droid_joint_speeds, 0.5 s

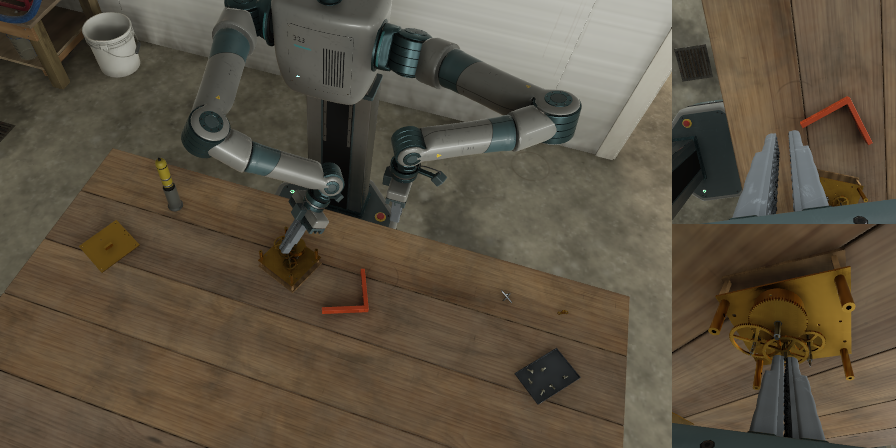R joints 88 -6 -117 102 -116 95 -22, 531 42 93, 45 -35 -82, 68 74 6, 3. L joints 115 64 -111 131 99 -85 -25, 447 326 282, 0 0 -100, 100 1 0, 12. Torso joints 736. Base. Camera 1310 424 1468, -54 -16 -82, -32 95 2

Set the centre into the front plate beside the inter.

[0.02, 0.02, -0.01, 0.04, -0.02, -0.06, -0.13, 1.00, 0.00, 0.00, 0.00, 0.00, 0.00, 0.00, 0.00, 0.91, 0.000, 0.000, 0.000, 0.000]
